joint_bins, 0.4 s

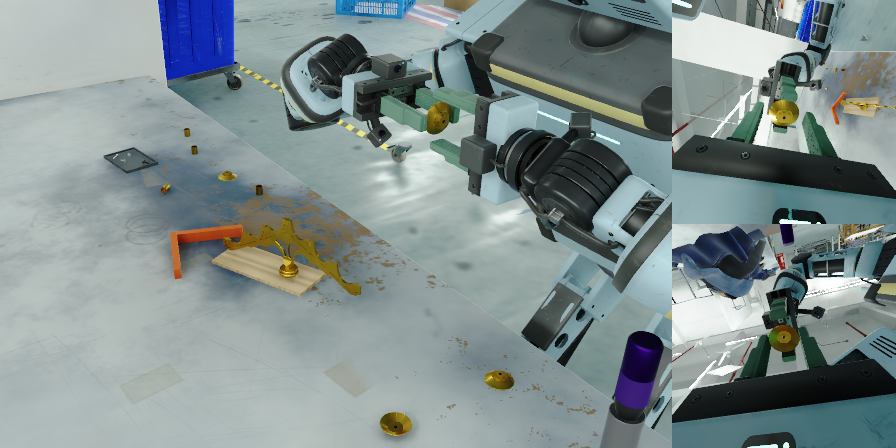R joints 94 44 -48 126 116 -35 155, 414 -10 1131, 0 100 -4, -100 0 0, 40. L joints 102 49 -60 126 129 -26 53, 414 9 1131, 0 -100 0, -1 0 -100, 55. Torso joints 357. Base. Camera 975 624 1442, -48 -73 -48, -84 55 1

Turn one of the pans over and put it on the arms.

122 144 142 126 146 103 110 80 117 149 145 128 142 101 117 128 128 128 128 128
